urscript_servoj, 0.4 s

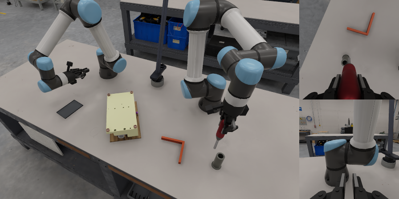R joints -18 18 108 46 97 -2, 308 -391 198, -97 18 -17, 18 98 1, 14. L joints -34 -13 108 95 88 -97, 467 523 299, 1 -3 -100, -89 -45 0, 33. Camera 1021 484 911, -63 -35 -69, -46 89 -2
servoj([-0.3084, 0.3099, 1.8902, 0.7965, 1.6967, -0.0335]) # right
rq_move(214) # right
servoj([-0.5876, -0.2188, 1.8853, 1.6553, 1.5439, -1.6861]) # left
rq_move(156) # left

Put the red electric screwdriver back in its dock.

servoj([-0.3081, 0.3104, 1.8899, 0.7961, 1.6967, -0.0358]) # right
servoj([-0.6491, -0.1736, 1.8939, 1.7089, 1.5482, -1.7472]) # left
rq_move(184) # left
